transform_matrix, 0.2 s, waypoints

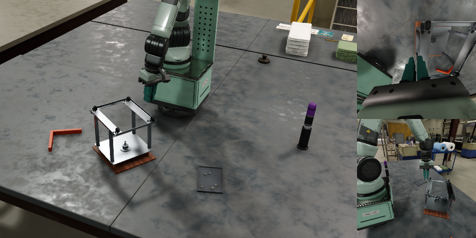R 361 21 245, 3 -13 -99, 93 -35 7, 10. Camera 1627 649 1026, -79 -31 -53, -39 92 4
matrix: 0.360 0.932 0.027 0.361 0.926 -0.354 -0.128 0.021 -0.109 0.071 -0.991 0.245; gripper: 0.010

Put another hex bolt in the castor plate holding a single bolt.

matrix: 0.294 0.955 0.030 0.379 0.945 -0.286 -0.159 0.068 -0.144 0.075 -0.987 0.244
